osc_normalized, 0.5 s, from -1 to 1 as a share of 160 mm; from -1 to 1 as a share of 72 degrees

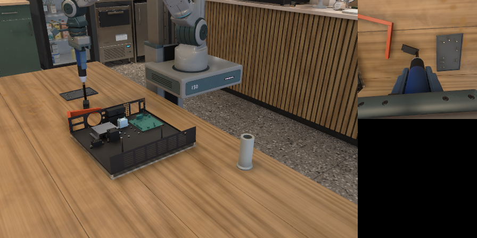R -122 -425 931, 0 -1 -100, -100 -3 0, 33. Base. Camera 1146 -868 1304, -72 54 -43, 59 80 0

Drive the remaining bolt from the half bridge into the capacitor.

[-0.004, -0.013, -0.001, 0.000, 0.000, 0.000, 0.59, 0.000, 0.000, 0.000]
